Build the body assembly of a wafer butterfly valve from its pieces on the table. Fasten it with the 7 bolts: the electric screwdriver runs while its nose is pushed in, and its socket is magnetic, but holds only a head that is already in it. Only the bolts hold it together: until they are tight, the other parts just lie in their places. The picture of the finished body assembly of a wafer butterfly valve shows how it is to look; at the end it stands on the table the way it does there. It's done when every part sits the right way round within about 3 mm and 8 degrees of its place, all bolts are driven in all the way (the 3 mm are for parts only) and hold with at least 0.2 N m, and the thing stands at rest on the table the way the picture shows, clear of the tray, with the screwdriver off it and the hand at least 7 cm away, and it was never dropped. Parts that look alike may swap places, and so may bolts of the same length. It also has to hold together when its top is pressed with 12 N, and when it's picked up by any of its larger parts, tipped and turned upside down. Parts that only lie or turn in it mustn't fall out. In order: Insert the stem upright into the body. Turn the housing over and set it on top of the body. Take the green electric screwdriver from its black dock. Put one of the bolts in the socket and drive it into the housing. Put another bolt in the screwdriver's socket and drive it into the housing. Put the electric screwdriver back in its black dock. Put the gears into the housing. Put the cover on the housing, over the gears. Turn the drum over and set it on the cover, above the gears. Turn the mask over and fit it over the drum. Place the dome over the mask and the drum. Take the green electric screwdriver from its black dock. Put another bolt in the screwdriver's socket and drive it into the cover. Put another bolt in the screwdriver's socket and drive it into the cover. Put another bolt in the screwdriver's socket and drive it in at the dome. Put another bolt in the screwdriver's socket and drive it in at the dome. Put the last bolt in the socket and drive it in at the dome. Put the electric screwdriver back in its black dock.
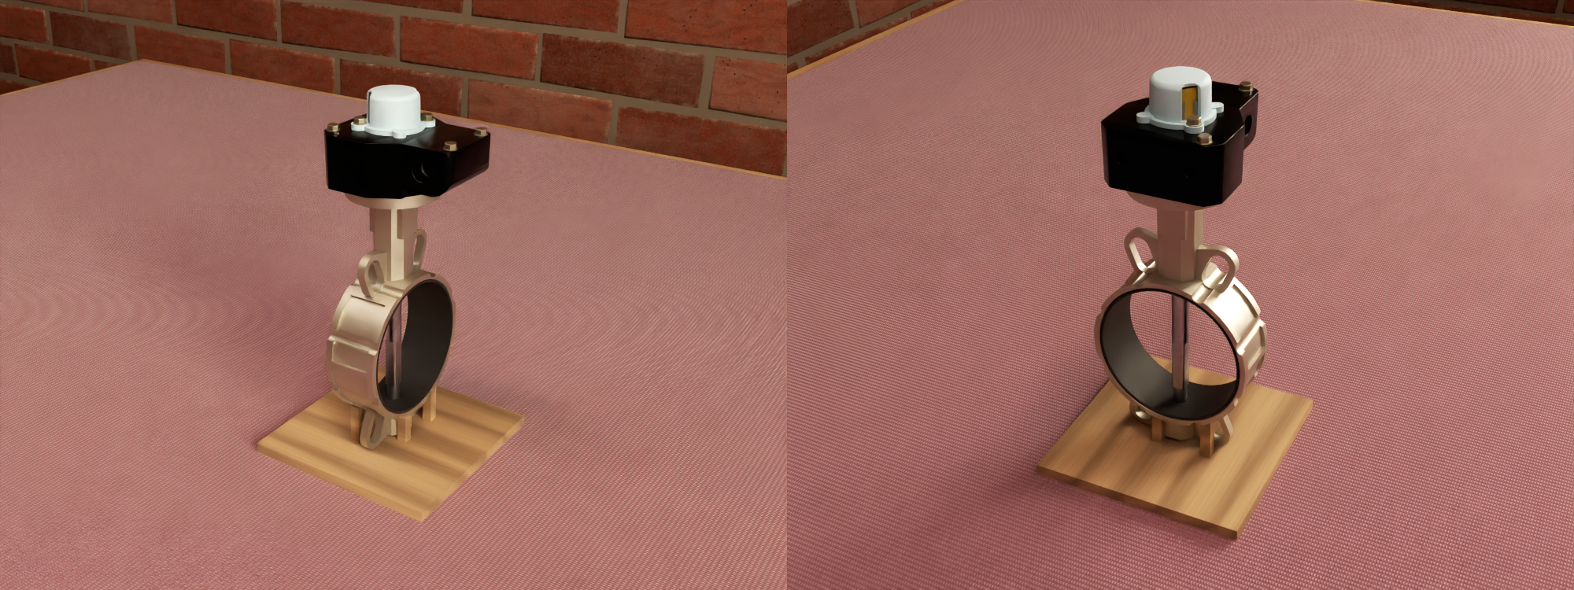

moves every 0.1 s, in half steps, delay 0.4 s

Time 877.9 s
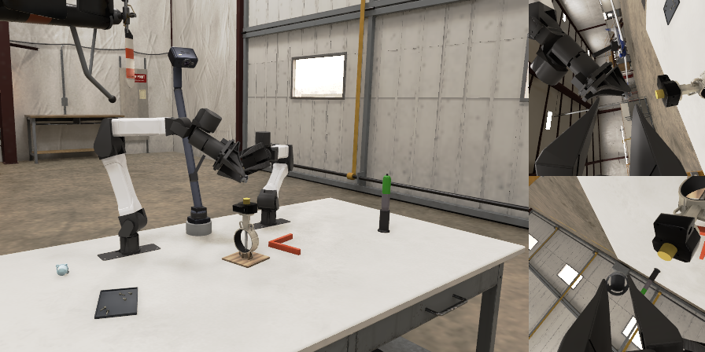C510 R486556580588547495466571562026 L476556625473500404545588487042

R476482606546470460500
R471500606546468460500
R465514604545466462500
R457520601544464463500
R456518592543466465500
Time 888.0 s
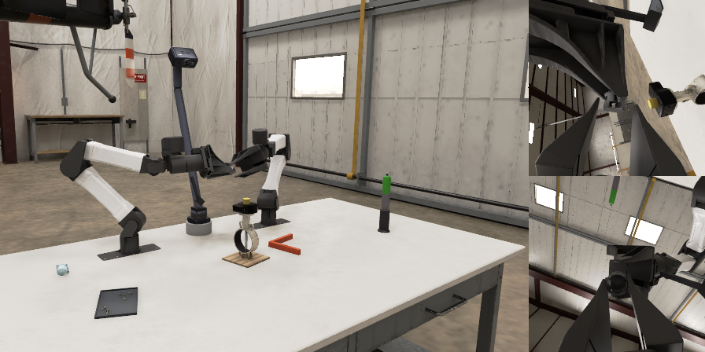C510 R473557619590492542466545582026 L474558616471511405547588496042

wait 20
L500478500494500501474
hold
hold
L500476500
hold
hold
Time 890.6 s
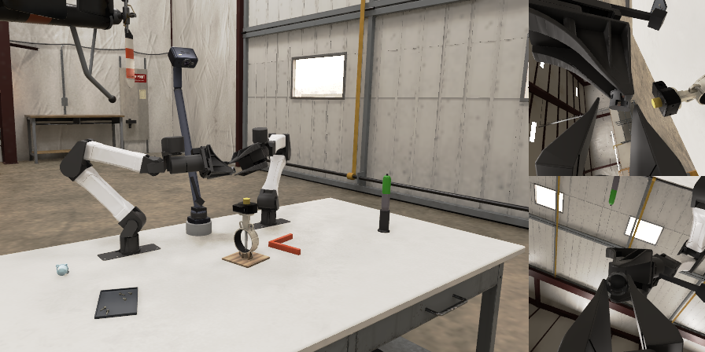C510 R473557619590492542466545582026 L474557616471510405547588495042

L500476500493500502490
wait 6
R495502506 L500478500
R497500500501498498500 L500484500496500502500
R498498499500500500518 L500488500
R498498499 L500490500499500502500
R497498500500500500500
hold
hold
hold
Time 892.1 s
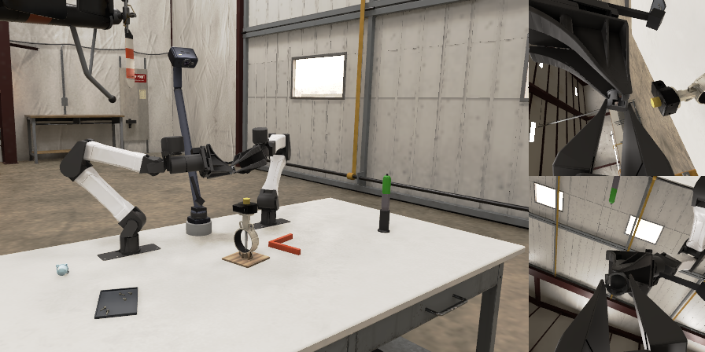C510 R473557618591491542467545583041 L474557616472510405547588496023

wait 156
R497502500
R493512499500498503500 L499492502499502502500
R487524497499498507500 L497494500
R479528488497498508500 L499496502
R470530479494500508500 L499498502500502503500
R468534463487508507500 L499498502499502504500
R472530451481514505500
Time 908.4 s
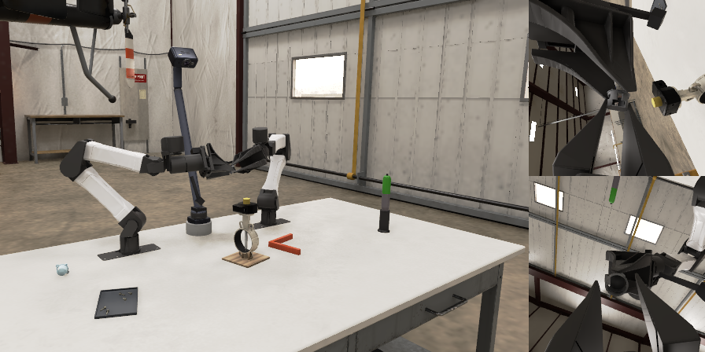C510 R473557618591491541467545583044 L474557616472510405547588495023

R482518448470520502500
R493508447460524499500 L499496502498502506500
R505508448453526499500
R509506446447528499531 L499498502
R511498443443530499500 L500498503
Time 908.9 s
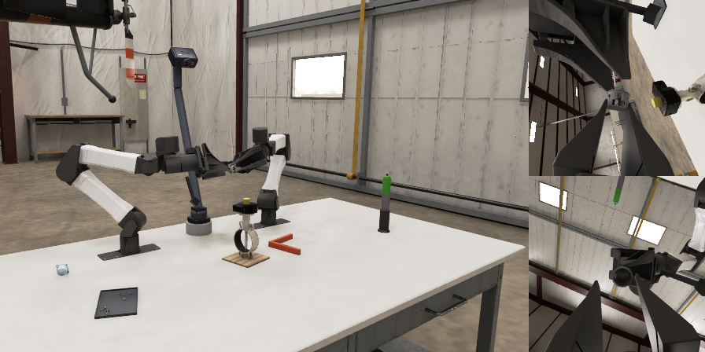C510 R469557614592491539470548583044 L474557616472510405547588495023

R511492440442532500500 L500500503
R509488439439532501500 L500508503500502503500
R507490439438532502500 L502512504504502501500
R502490438436532504500 L508502503502498497500
R499490439438530505500 L514488498499496492500
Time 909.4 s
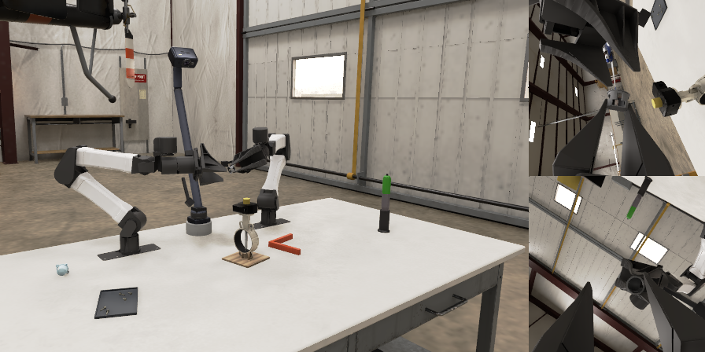C510 R469559607596497529480564574074 L474557616471510405546588495023

R495488441438530508500 L517484491504494482500
R494484442437528509500 L519482479508492473500
R492484445436528511500 L521478463514492463500
R491484447437526512500 L524486450520492455500
R490484451442524513500 L525500446526492447500
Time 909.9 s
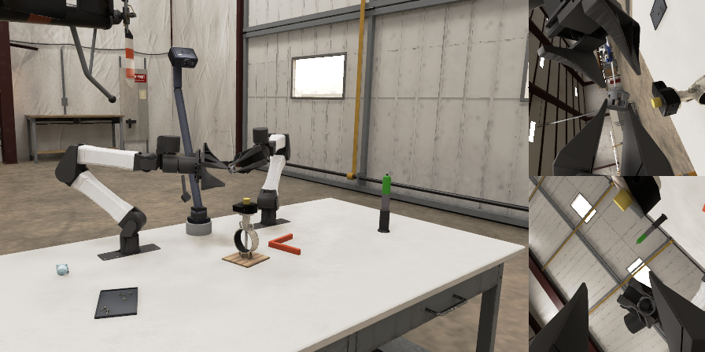C510 R470559598599505513489584553075 L475557616471510405547588496023

R489486456447520512500 L527514442530494442500
R489484466459516511500 L530522445532496439500
R491484475468512508500 L533528447532498439500
R494486482 L534530450533502437500
L535532451533504437500
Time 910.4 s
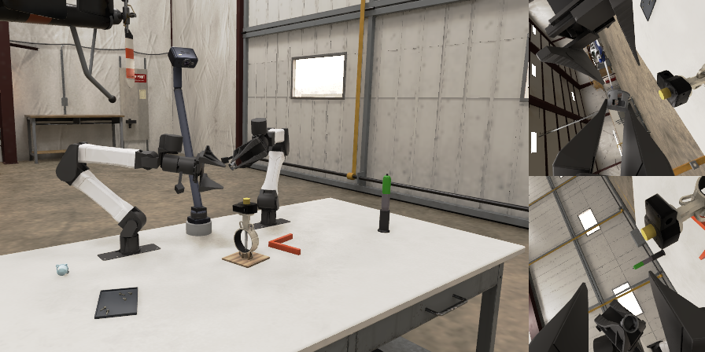C510 R469558590599511497490596527075 L476553610476520405560580502023

L536532454533506437500
L539534459535508439500
L542536462535508439500
L544540466537510440500
L544544466538512441500
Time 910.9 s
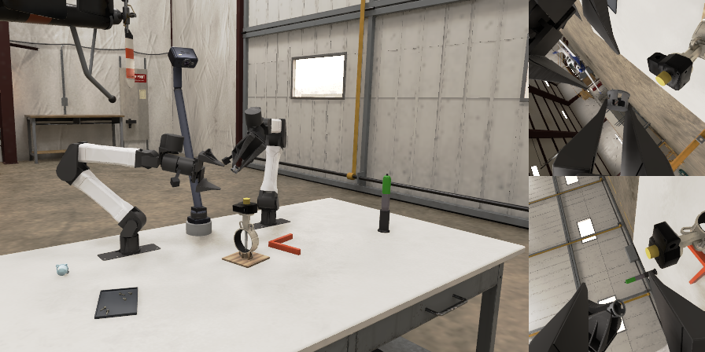C510 R468557586598514489487599511075 L479554599485540410581558513023

L545548469538514441500
L544552473539516444500
L542556479536514447500
L538562484532512456500
L533562487525510464500
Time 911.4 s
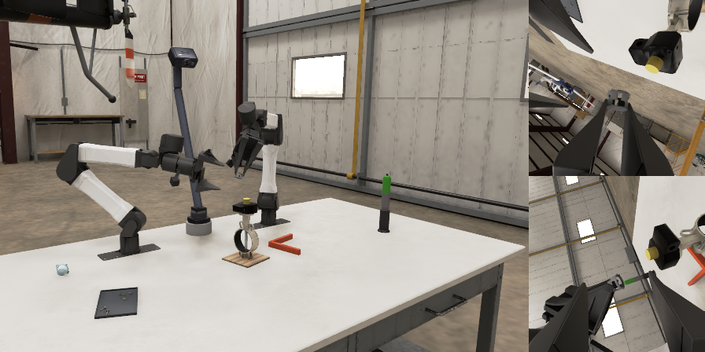C510 R468557586598514488487599510075 L483558589495557418594529515023

L526536495514508475500
L522506502502504484500
L518488504
hold
L514486505
